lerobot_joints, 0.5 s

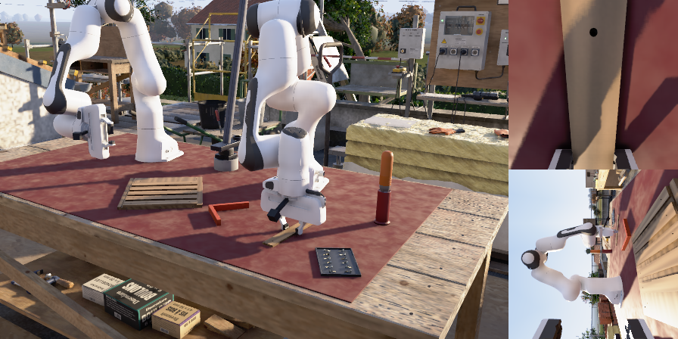R joints -30 13 19 153 78 89 -74, 406 -214 951, 0 100 0, -1 0 -100, 55. L joints -6 24 -13 149 36 9 -58, 428 547 774, 0 0 -100, -7 -100 0, 33. Camera 1625 1195 1341, -80 -52 -28, -55 84 1
{"right_j1.pos": -30.1, "right_j2.pos": 13.2, "right_j3.pos": 19.0, "right_j4.pos": 152.5, "right_j5.pos": 77.9, "right_j6.pos": 88.7, "right_j7.pos": -74.3, "right_grip.pos": 69, "left_j1.pos": -6.1, "left_j2.pos": 24.3, "left_j3.pos": -13.2, "left_j4.pos": 148.7, "left_j5.pos": 35.9, "left_j6.pos": 9.4, "left_j7.pos": -57.8, "left_grip.pos": 42}

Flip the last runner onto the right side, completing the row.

{"right_j1.pos": -26.2, "right_j2.pos": 12.9, "right_j3.pos": 22.8, "right_j4.pos": 153.5, "right_j5.pos": 85.1, "right_j6.pos": 86.0, "right_j7.pos": -74.9, "right_grip.pos": 69, "left_j1.pos": -0.8, "left_j2.pos": 19.6, "left_j3.pos": -19.1, "left_j4.pos": 150.7, "left_j5.pos": 31.1, "left_j6.pos": 12.4, "left_j7.pos": -53.5, "left_grip.pos": 0}
